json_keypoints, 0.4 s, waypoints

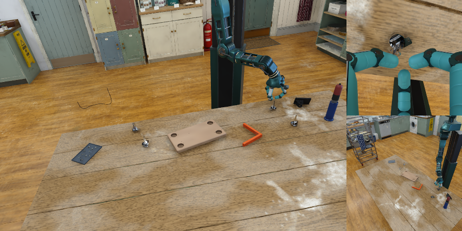R 177 356 81, 2 -1 -100, 24 -97 1, 17, tips 0 -18 136, 14 8 135, -14 8 136. Base. Camera 1515 417 870, -72 -41 -56, -43 90 -11
{"arm": {"points": [174.5, 357.3, 201.1, 172.3, 374.2, 80.9, 181.3, 338.2, 81.4], "thumb": [0.0, -18.2, 136.0], "index": [14.1, 8.1, 135.4], "middle": [-13.9, 8.0, 135.6]}, "base": [0.0, 0.0, 0.000]}

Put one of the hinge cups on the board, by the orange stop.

{"arm": {"points": [170.4, 358.4, 195.1, 167.0, 377.7, 74.9, 176.9, 337.6, 75.3], "thumb": [0.0, -19.2, 136.7], "index": [16.5, 9.5, 136.7], "middle": [-16.3, 9.5, 136.9]}}
